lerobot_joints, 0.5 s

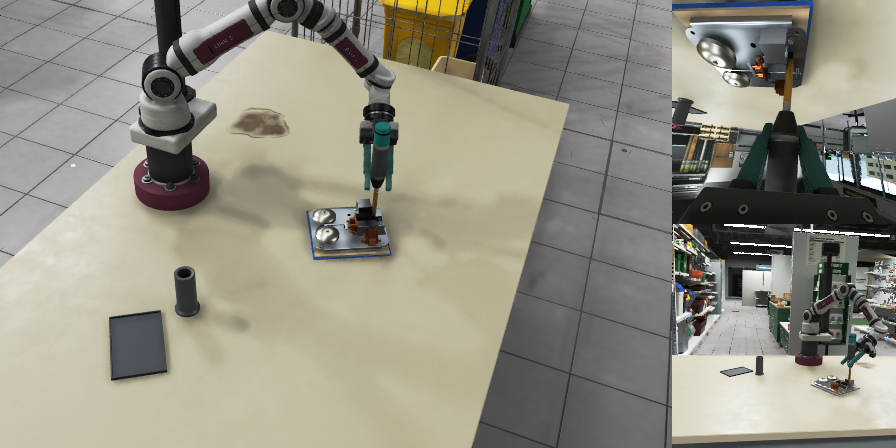R joints -31 51 86 -84 84 111, 473 57 893, 31 -76 -57, 93 37 2, 33. Camera 786 -1160 1820, -24 73 -64, 93 36 7
{"j1.pos": -31.3, "j2.pos": 51.1, "j3.pos": 85.7, "j4.pos": -83.5, "j5.pos": 84.1, "j6.pos": 111.3, "grip.pos": 41}

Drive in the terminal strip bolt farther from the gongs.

{"j1.pos": -31.4, "j2.pos": 50.9, "j3.pos": 85.6, "j4.pos": -83.5, "j5.pos": 84.5, "j6.pos": 110.7, "grip.pos": 0}
